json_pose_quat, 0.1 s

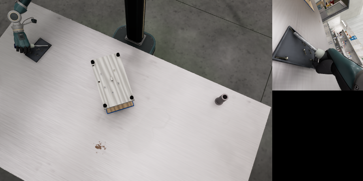R 594 -426 16, 49 -6 -87, 48 85 21, 0, tips 35 64 102, 20 38 68, 6 36 68, -9 33 63, -22 31 60. Base. Camera 885 477 1310, -28 -13 -95, -44 90 1
{"arm": {"position": [0.594, -0.426, 0.016], "rotation": [0.250, 0.269, 0.929, 0.039], "gripper": 0.000, "thumb": [0.035, 0.064, 0.102], "index": [0.020, 0.038, 0.068], "middle": [0.006, 0.036, 0.068], "ring": [-0.009, 0.033, 0.063], "little": [-0.022, 0.031, 0.060]}, "base": [0.000, 0.000, 0.000]}

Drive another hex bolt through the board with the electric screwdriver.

{"arm": {"position": [0.599, -0.416, 0.018], "rotation": [0.282, 0.235, 0.925, 0.100], "thumb": [0.035, 0.065, 0.101], "index": [0.021, 0.045, 0.058], "middle": [0.006, 0.043, 0.057], "ring": [-0.010, 0.041, 0.055], "little": [-0.023, 0.041, 0.048]}}
